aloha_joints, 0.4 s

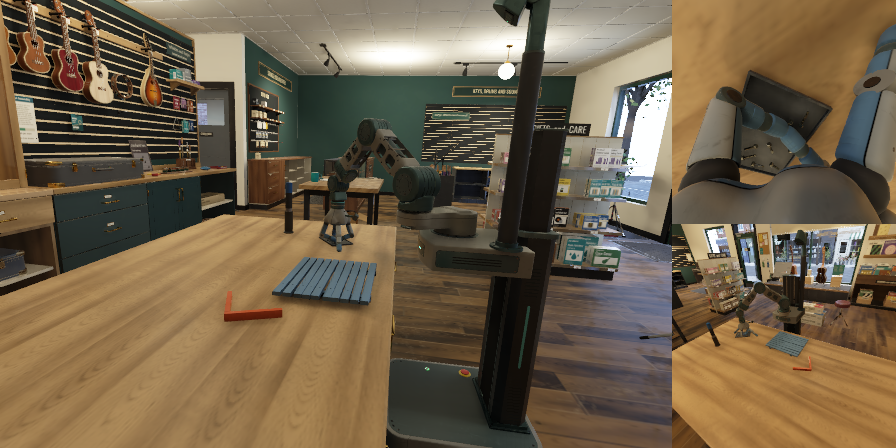R joints -29 75 45 96 0 40 -59, 494 -217 -8, -1 1 -100, 97 23 0, 0, tips 0 -7 127, 125 0 137, 0 7 127, -129 0 133. Torso joints 543. Base. Camera 289 1224 398, 14 -97 -21, -99 -15 4
[-0.510, 1.313, 0.791, 1.669, -0.008, 0.694, -1.038, 0.00, 0.000, -0.007, 0.127, 0.125, 0.000, 0.137, 0.000, 0.007, 0.127, -0.129, 0.000, 0.133, 0.543, 0.000, 0.000, 0.000]

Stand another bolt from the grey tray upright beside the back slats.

[-0.556, 1.344, 0.664, 1.742, -0.002, 0.737, -1.019, 0.00, 0.000, -0.006, 0.127, 0.117, 0.000, 0.144, 0.000, 0.006, 0.126, -0.117, 0.000, 0.144, 0.543, 0.000, 0.000, 0.000]
